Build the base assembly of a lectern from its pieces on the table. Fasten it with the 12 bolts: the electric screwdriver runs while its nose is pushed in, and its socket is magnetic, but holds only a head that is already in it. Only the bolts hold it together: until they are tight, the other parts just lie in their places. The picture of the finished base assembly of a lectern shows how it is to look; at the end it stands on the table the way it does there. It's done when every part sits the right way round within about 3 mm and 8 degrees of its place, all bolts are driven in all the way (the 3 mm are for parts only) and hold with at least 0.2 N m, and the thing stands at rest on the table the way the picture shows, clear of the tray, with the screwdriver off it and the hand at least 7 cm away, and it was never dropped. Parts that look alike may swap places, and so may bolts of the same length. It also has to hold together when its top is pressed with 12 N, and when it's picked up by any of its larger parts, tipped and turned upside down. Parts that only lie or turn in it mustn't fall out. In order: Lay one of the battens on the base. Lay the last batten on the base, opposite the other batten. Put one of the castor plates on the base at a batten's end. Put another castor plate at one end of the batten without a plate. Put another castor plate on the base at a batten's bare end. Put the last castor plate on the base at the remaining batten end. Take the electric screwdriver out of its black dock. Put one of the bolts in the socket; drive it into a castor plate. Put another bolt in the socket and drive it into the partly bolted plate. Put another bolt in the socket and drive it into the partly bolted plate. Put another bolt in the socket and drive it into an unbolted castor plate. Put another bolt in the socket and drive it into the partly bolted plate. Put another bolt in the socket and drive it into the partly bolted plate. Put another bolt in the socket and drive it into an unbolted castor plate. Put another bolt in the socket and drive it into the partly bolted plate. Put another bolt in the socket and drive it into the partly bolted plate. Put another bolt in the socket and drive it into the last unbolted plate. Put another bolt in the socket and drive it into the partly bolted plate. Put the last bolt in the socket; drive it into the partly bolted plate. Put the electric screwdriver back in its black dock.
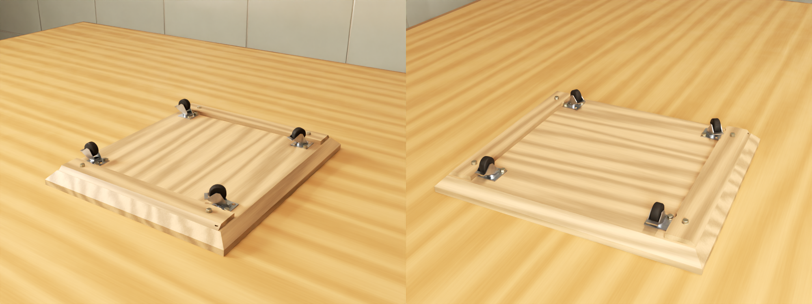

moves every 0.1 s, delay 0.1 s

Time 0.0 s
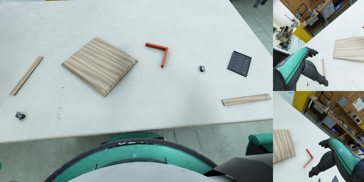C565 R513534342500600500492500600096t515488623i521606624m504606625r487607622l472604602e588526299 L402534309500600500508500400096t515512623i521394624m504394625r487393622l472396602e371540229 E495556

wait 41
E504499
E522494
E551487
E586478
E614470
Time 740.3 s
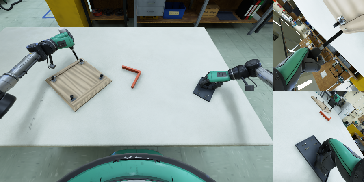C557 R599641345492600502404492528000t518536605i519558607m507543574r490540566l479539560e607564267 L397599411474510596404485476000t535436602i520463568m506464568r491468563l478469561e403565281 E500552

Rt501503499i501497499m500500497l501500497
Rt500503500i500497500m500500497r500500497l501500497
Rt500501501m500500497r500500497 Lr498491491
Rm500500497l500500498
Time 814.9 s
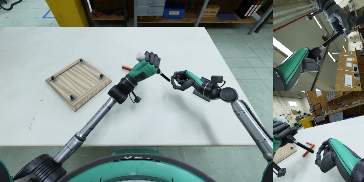C557 R538609331417555509505492600000t518541606i519554607m507545563r490543556l478542551e597588221 L516581346526488596423557528000t535436602i520463568m505464568r491468563l478469561e433602240 E500552

R500499500 L502503500
L502501500
L503500500
L505499499504505500500
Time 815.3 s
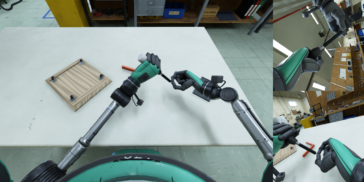C557 R538609331417555509505492600000t518541606i519554607m507545563r490543556l478542551e597588221 L516582346522492597421557523000t535436602i520463568m505464568r491468563l478469561e435603238 E500552

L506496499509510500500
L505495499512512499500
L505494498513513499500
L505494497513513500500
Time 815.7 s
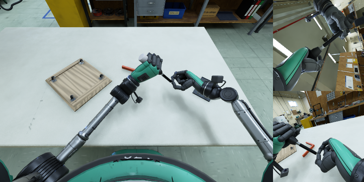C557 R538609331417555509505492600000t518541605i519554608m507545563r490543556l478542551e597588221 L519580345536479591426553542000t535436602i520463568m505464568r491468563l478469561e431601247 E500552

L505494496513513500500m500491492
L505494495513513500500i501492489
L505494495513513500500
Rt502506497 L505495496512513500500
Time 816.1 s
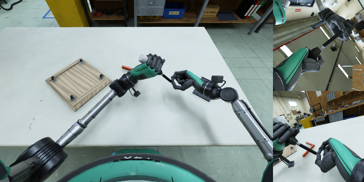C557 R538609331417555509505492600000t518541605i519554608m507545563r490543556l478542551e597588221 L522577343552461576437542565000t535436602i520463568m505464568r491468563l478469561e430597257 E500552

L504495496512514500500
L504495495513514500500
L504496494513513500500
L504496494512512500500m500491493
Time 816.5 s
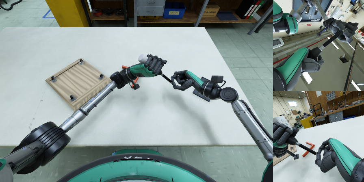C557 R538609331417555509505492600000t518541606i519554608m507545563r490543556l478542551e597588221 L524575340566448555452527583000t535436602i520463568m505464568r491468563l478469561e432592268 E500552

L504496493512513500500
L504496493513513500500
L504497493513513500500
L503497493513513500500
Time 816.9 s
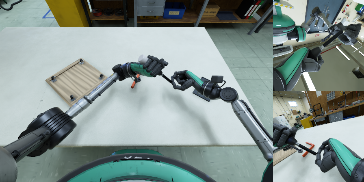C557 R538609331417555509505492600000t518541606i519554608m507545563r490543556l478542551e597588221 L525574336574440531469510595000t535436602i520463568m505464568r491468563l478469561e438586278 E500552

L502497493512512500500
L501498498504504500500
L501499504494494500500
R499500499 L499500506488488500500
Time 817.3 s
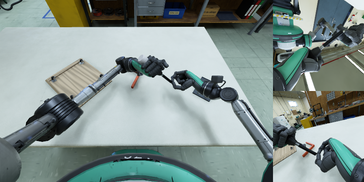C557 R538609331417555509505492600000t518541606i519554608m507545563r490543556l478542551e597588220 L526573334576437516479500598000t535436602i520463568m505464568r491468563l478469561e440584280 E500552

L498501506487487500500
L497502507487487500500m500492492
Ri501495497 L498503507486486500500
R500499500 L498503507486486500500
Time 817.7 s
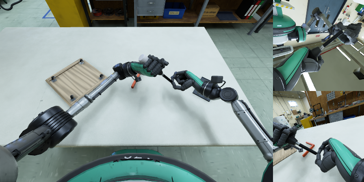C557 R538609331417555509505492600000t518541606i519554608m507545563r490543556l478542551e597588221 L525574338571443542461519590000t535436602i520463568m506464568r491468563l478469561e434591271 E500552

L497503506487487500500r499490492
L496503505487487500500
L496504505487486500500
R500499500 L496504505487486500500
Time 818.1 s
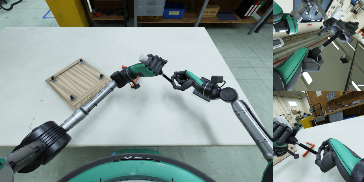C557 R538609331417555509505492600000t518541606i520554608m507545563r490543556l478542551e597588221 L523576342560454565445535576000t535436602i520463568m506464568r491468563l478469561e431596261 E500552

L496504504487487500500
L496505503487487500500
L496505503487486500500
L495505502487486500500
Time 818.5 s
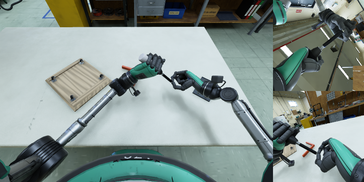C557 R538609331417555509505492600000t518541606i520554608m507545563r490543556l478542551e597588221 L521579344546469583432548555000t535436602i520463568m506464568r491468563l478469561e430600251 E500552

L495505502487487499500
L496505501487487499500
L496504501487487500500
L497503500491490500500
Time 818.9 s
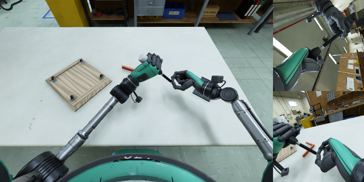C557 R538609331417555509505492600000t518541606i520554608m507545563r490543556l478542551e597588221 L518582346529487595423556531000t535436602i520463568m506464568r491468563l478469561e434602240 E500552

hold
hold
hold
hold
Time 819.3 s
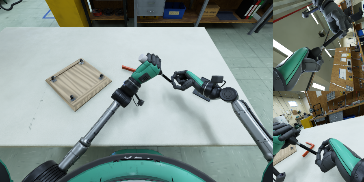C557 R538609331417555509505492600000t518541606i520554608m507545563r490543556l478542551e597588221 L517583346523492597422558523000t535436602i520463568m506464568r491468563l478469561e436603238 E500552

Lr499491491
Rt502504497i500496497 Lm500491493
Rt502503498i500497498
hold
Rt501502499i500498499m500500501r500500501
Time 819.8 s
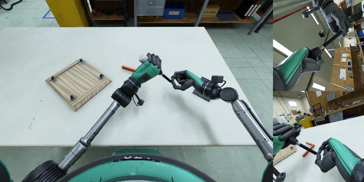C557 R538609331417555509505492600000t518541605i519554607m507545563r490543556l478542551e597588221 L517583346523492597422558523000t535436602i520463568m506464568r491468563l478469561e436603238 E500552

Rm500499502l501499501
Rr500500502l501499502
Rm500499502
Rt501501499i500499499m500500502r500499502
Rl500499501
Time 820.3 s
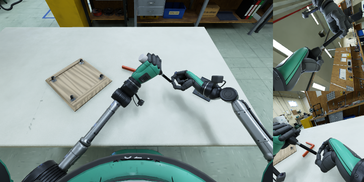C557 R538609331417555509505492600000t518541605i519554607m507544566r490542559l479541553e597588221 L517583346523492597422558523000t535436602i520463568m506464568r491468563l478469561e435603238 E500552

Rm500500502 L499499500
Rt501501500r500500501 L498498500
Rl500500501 L498497500
L497496499
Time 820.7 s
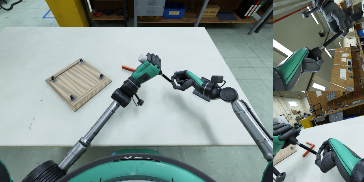C557 R538609331417555509505492600000t518541605i519554607m507544567r490541560l478540554e597588221 L517582346523492597422558523000t535436602i520463568m506464568r491468563l478469561e435603238 E500552

L497493499503504500500
L499491499507508500500
L499490499509509500500m499492492
L499491499509509500500
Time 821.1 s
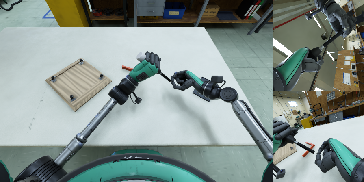C557 R538609331417555509505492600000t518541605i519554607m507544567r490542560l478540555e597588221 L516579345531483594424555535000t535436602i520463568m506464568r491468563l478469561e431601243 E500552

L499494499506507500500
hold
hold
Lr498491492
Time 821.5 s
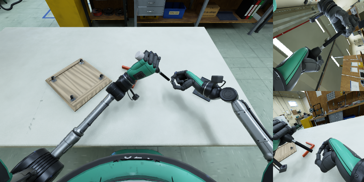C557 R538609331417555509505492600000t518541605i519554607m507544567r490542560l478540555e597588221 L516577345537478590427553543000t535436602i520463568m505464568r490468563l478469561e428600246 E500552

hold
hold
hold
Lm500491493
hold
Lr499491492
hold
Li500491488
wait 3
Rt501504498i501496498 Lr499491492
Rt501505497i501495498m500500498r500500498l500501498
Rm500500497r500501497 Lm500492492
hold
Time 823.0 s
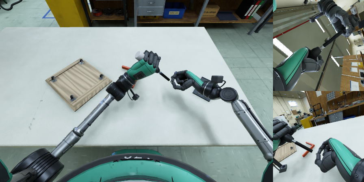C557 R538609331417555509505492600000t519541605i519554607m507544566r490542559l478541553e597588221 L516577345537478590427553543000t535436602i520463568m505464568r491468563l478469561e428600246 E500552

Rt500506497i501495497m500501498r500501498l500501498
Rm500501498
Lr500491492
hold
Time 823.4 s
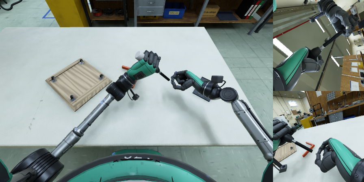C557 R538609331417555509505492600000t518541606i519554607m507545563r490543557l478542551e597588221 L516577345537478590427553543000t535436602i520463568m505464568r491468563l478469561e428600246 E500552

Rr500500499 L500500500499499500500
L501503500496496500500
L501506501492493500500i501492489r499491492
L501508501490491500500
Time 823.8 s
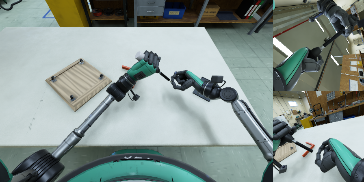C557 R538609331417555509505492600000t518541606i519554607m507545563r490543556l478542551e597588221 L516579345533481593425554538000t535436602i520463568m505464568r491468563l478469561e431601243 E500552

L501509501490490500500
L501506501493493501500
L502503500
L502502500499500500500r498491492
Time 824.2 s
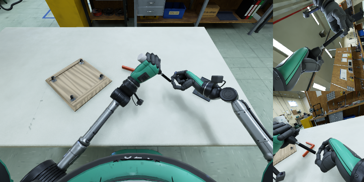C557 R538609331417555509505492600000t518541606i519554607m507545563r490543556l478542551e597588221 L516582346522492597421557523000t535436602i520463568m506464568r491468563l478469561e435603238 E500552

L502501500500501499500
L504498499505505500500m500491493
L505495498510510500500
L505494499512512500500
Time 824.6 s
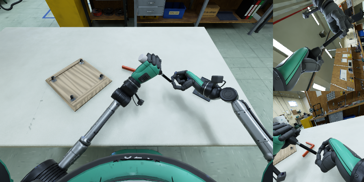C557 R538609331417555509505492600000t518541606i519554607m507545563r490543556l478542551e597588221 L518582346528487595423556530000t535436602i520463568m506464568r491468563l478469561e433602242 E500552

L504494499512513500500
L505494497513514500500
L505494496513514500500
L506494496513513500500
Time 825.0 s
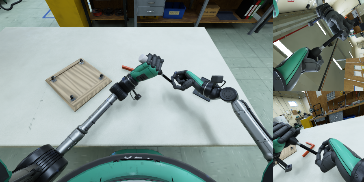C557 R538609331417555509505492600000t518541606i519554607m507545563r490543556l478542551e597588221 L521579344545469584431548555000t535436602i520463568m506464568r491468563l478469561e430599253 E500552

L505494496513513500500
L504495495512513500500
L504495495512513500500
L505495494512513500500r499491491
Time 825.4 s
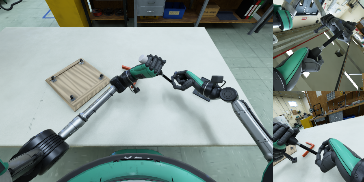C557 R538609331417555509505492600000t518541606i519554607m507545563r490543556l478542551e597588221 L523577342559454566444535575000t535436602i520463568m506464568r490468563l478469561e431595263 E500552

L505495494512514500500
L504496494512514500500
L504497494513513500500i501491489
L504497493513513500500
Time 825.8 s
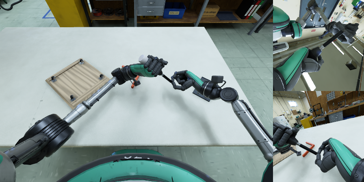C557 R538609331417555509505492600000t518541606i519554607m507545563r490543556l478542551e597588220 L525575338570443543461519590000t535436602i520463568m506464568r491468563l478469561e436589273 E500552

L503496493512513500500r500491492
L503497493512513500500
L503497493511512500500
L501499498502504500500
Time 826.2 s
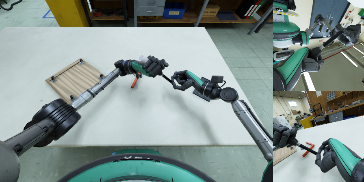C557 R538609331417555509505492600000t518541606i519554607m507545563r490543556l478542551e597588220 L526574334576437517479500598000t535436602i520463568m506464568r491468563l478469561e442582282 E500552

L500500503492494500500m499492492
L498500505487488500500r499491492
L498501506486486500500
L497502506485486500500
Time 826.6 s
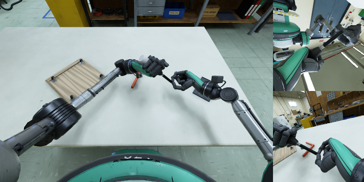C557 R538609331417555509505492600000t518541606i519554607m507545563r490543556l478542551e597588221 L526574336574440529470508595000t535436602i520463568m505464568r491468563l478469561e437587276 E500552

L497502507485486500500
L497503506485487499500
L496503506485486499500
Rt502506496 L496503505485486500500r498491492
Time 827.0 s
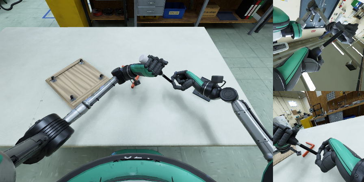C557 R538609331417555509505492600000t518541606i519554607m507545563r490543556l478542551e597588221 L524576340566448554452527584000t535436602i520463568m505464568r491468563l478469561e432594266 E500552

L495504505485486500500
L495504505486487499500m500491493
L496504504486487500500
L496504504485486500500
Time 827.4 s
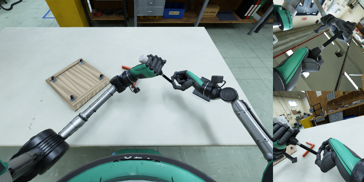C557 R538609331417555509505492600000t518541605i519554607m507545563r490543556l478542551e597588221 L522578343553461575438542566000t535436602i520463568m505464568r490468563l478469561e430598256 E500552

L495505503485486500500
L494505502486486500500
Rt501506497 L494505502486486500500r499491492
L494506502486486500500
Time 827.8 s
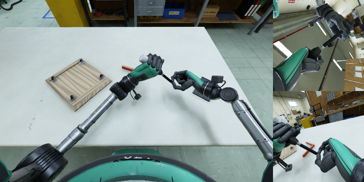C557 R538609331417555509505492600000t518541605i519554607m507545563r490543556l478542551e597588221 L520581345537478590427552543000t535436602i520463568m505464568r490468563l478469561e432601245 E500552

L494506502486486500500
L496504501491491500500
L498502500496496500500
hold
